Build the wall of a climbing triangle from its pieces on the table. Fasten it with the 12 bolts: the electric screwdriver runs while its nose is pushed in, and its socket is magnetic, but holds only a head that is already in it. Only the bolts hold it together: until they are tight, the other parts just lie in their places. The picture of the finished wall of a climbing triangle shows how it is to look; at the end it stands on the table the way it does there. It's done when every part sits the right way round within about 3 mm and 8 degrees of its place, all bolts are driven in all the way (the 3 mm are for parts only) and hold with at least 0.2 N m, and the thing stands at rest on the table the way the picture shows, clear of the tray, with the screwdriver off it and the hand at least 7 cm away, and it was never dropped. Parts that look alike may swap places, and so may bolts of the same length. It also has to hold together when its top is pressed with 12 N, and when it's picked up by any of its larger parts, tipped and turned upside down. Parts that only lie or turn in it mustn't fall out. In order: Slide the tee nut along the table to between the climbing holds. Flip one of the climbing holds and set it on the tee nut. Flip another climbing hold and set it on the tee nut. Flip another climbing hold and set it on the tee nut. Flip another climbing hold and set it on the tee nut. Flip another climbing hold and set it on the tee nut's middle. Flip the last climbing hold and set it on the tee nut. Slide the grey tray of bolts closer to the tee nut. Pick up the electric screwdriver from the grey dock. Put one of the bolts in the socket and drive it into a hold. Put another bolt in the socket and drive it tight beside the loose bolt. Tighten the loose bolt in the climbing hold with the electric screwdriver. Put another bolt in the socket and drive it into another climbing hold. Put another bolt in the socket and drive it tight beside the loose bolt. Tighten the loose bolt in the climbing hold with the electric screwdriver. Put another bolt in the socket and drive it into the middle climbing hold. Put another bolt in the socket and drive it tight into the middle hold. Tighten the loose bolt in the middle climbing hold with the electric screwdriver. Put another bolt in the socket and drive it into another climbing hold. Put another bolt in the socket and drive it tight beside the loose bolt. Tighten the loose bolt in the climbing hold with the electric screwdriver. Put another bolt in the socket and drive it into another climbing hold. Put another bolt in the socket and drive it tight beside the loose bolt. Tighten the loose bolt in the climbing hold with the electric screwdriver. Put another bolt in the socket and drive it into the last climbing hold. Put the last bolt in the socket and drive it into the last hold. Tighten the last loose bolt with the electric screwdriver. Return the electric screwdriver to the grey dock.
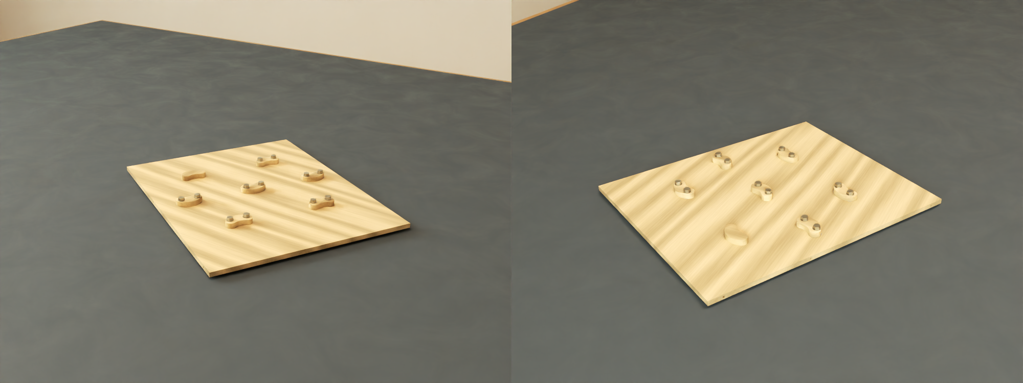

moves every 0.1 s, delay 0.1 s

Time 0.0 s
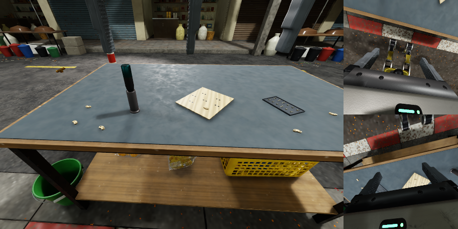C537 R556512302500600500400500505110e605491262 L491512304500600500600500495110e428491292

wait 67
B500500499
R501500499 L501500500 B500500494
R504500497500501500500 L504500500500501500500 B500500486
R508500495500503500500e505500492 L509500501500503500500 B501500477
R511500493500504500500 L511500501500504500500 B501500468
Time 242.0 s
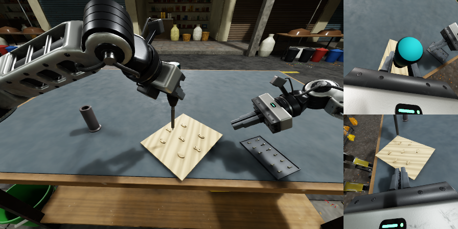C538 R550571328419558503498491600003e623540260 L501546333544571556579500439035e412531301

R531511489503495466500 L483523498
R533510490502495466500 L493520499
R534511490502494465500 L499514499
R533512490501493466500e496488508 L500507500
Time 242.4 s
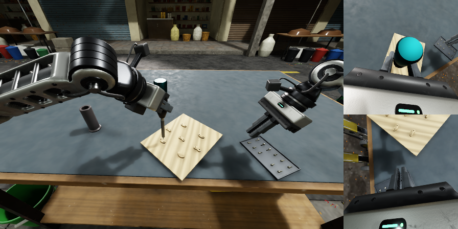C538 R564576323457590502486491599006e624534260 L495555332543571556579500439035e402537296

R530515490500494469500 L500502500
R524519492499495474500
R514523494499496484500
R506522497499498493500
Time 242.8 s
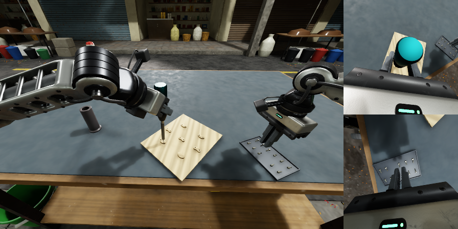C537 R573584321497600500475499597006e620531265 L492558333543571556580500439035e400539295

R502516499
R500509500
R500504499
hold
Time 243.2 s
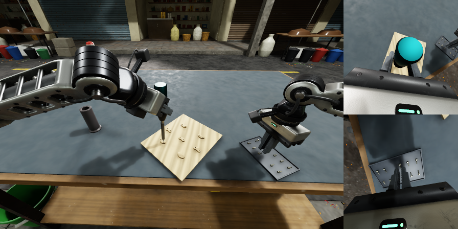C537 R574590320501600499474501597006e620533265 L492558333543571556579500439035e400539295

hold
R499500500
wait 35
R500501500500501500500
R501503500500502500500
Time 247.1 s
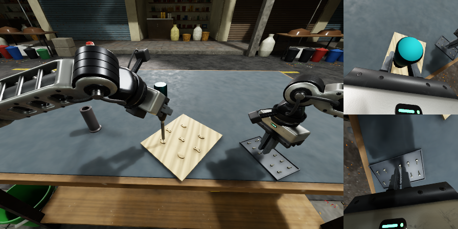C537 R574590320500600499474501597006e620533265 L493558333543571556579500439035e400539295

R501505500500502500500
R501505501500502500500
R500505501
R500504500
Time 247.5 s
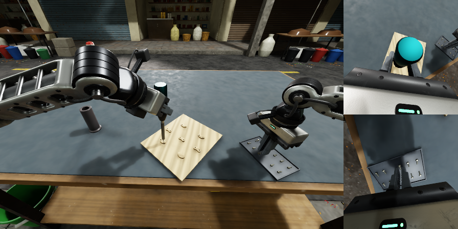C537 R574592321500600499477501597006e620534265 L493558333543571556579500439035e400539295

R500504500
R500505500
R500505501
R500505501
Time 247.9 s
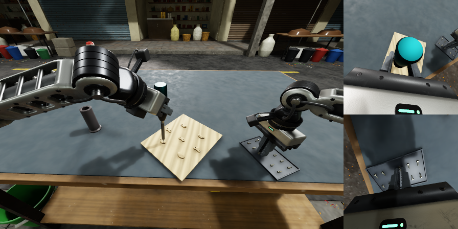C537 R574594321500600499477501597006e620535266 L492558333543571556579500439035e400539295

hold
R500500500
hold
hold
hold
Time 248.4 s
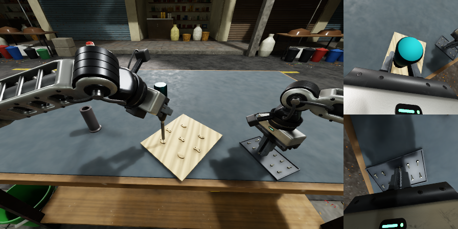C537 R574594321500600499477501597006e620535266 L492558333543571556579500439035e400539295

hold
hold
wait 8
R500500500500500500497 L499499501
L497500504
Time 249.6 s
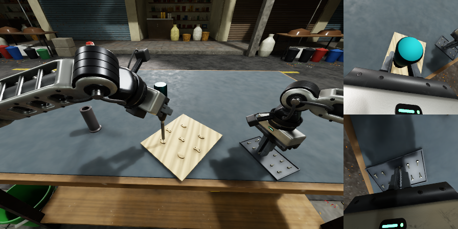C537 R574594321500600499477501597006e620535266 L493558333543571556579500439035e400539295

L496502505
L498504503
L500504501
hold
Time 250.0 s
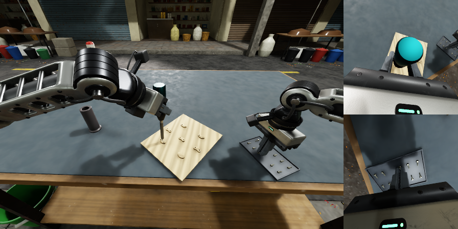C537 R574594321500600499477501597002e620535266 L492559334543571556579500439035e399540295

L500500499
hold
hold
hold
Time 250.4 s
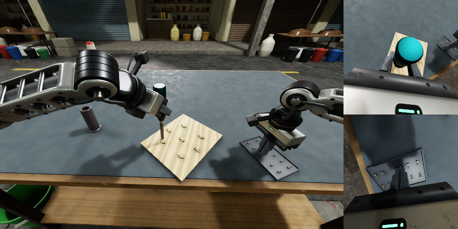C537 R574594321500600499477501597002e620535266 L492559334543571556579500439035e399540295

hold
L500501500
hold
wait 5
L500499499
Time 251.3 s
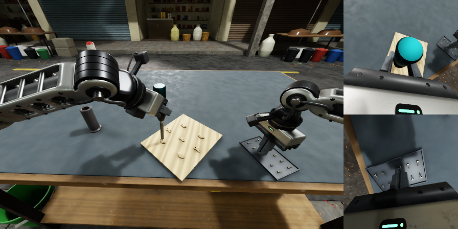C537 R574594321500600499477501597002e620535266 L492559334543571556579500439035e399540295

L500497499
L503497497
L505497496
L504500496
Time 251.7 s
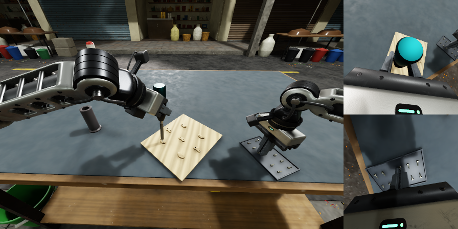C537 R574594321500600499477501597002e620535266 L492559334543571556580500439035e399540295

L501502498
L500502500
hold
L500499500
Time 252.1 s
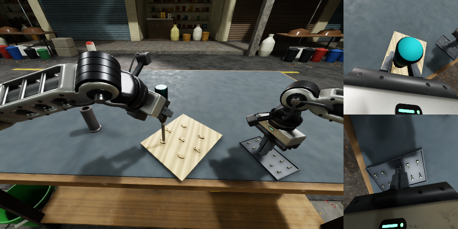C537 R574594321500600499477501597002e620535266 L493560333543571556580500439035e400540295

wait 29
L500500499
hold
L501502499
L501504499
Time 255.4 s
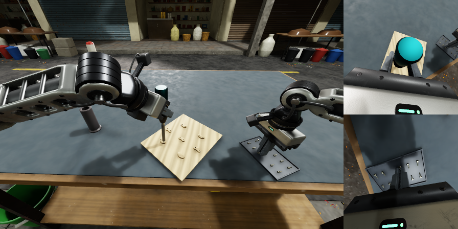C537 R574594321500600499477501597002e620535266 L493560333543571556580500439035e400540295

L500504499
hold
hold
hold
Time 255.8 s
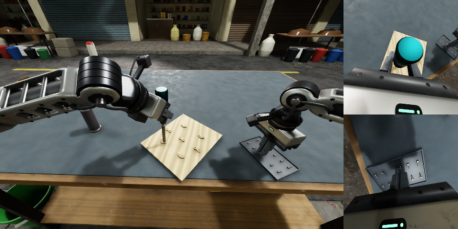C537 R574594321500600499477501597002e620535266 L493561333543570556579500439035e400541295

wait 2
L500500500
L500498500
L500497500
L500497501
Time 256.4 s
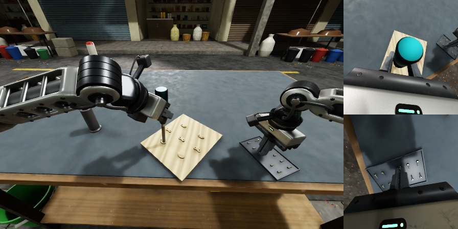C537 R574594321500600499477501597002e620535266 L493561333543571556580500439035e400541295

L500499501
L500501500
L500502500
hold
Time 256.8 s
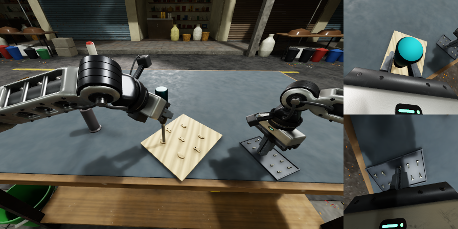C537 R574594321500600499477501597002e620535266 L493561333543571556579500439035e400541295

hold
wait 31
R500497500 L500502500
R499492501500501501500 L500504500
R492485502501502504500 L500505500
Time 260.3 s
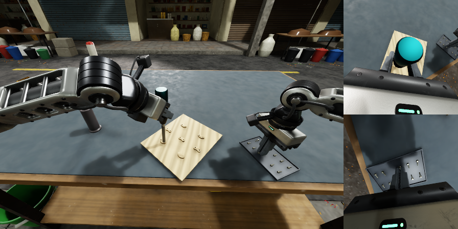C537 R574593321500600499477501597002e620535266 L493561333543571556579500439035e400541295

R483482504501503509500 L500505500
R467486507500504518500
R453492511499506525500 L500504501
R446494512499508528500 L500504501
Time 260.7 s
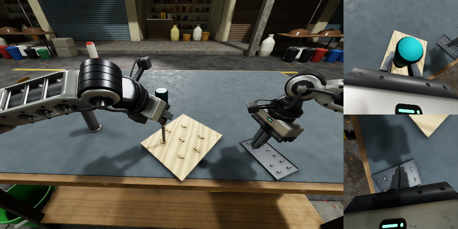C537 R564587323481598500483496598002e620534266 L493562333543571556579500439035e400541295

R444493513499508529500 L500504501
R443493513498507530500
R443494513497507530500e492515511
R444495511496506529500
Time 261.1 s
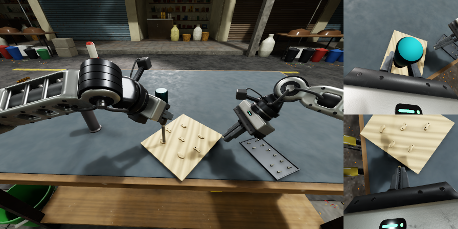C537 R540584328442582502496495600002e617539271 L493562333543571556579500439035e400541295

R447497509496505526500
R457505507497504519500 L500504500
R469514504499502511500
R481517502
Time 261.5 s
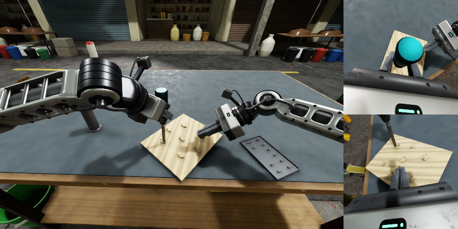C538 R522584330420559503504500600002e614547274 L495561332544570556579500439035e402541295

R489517501
R494513500 L500504501
R498511500
R500507500
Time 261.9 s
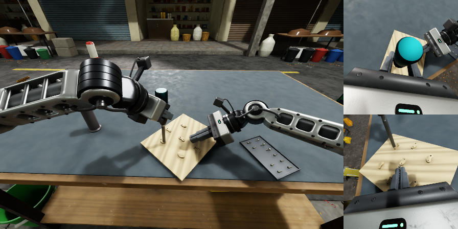C538 R517590331418558503504500600002e611551276 L495561332544571556579500439035e402541295

R500506500
L500501501
L500498500
hold
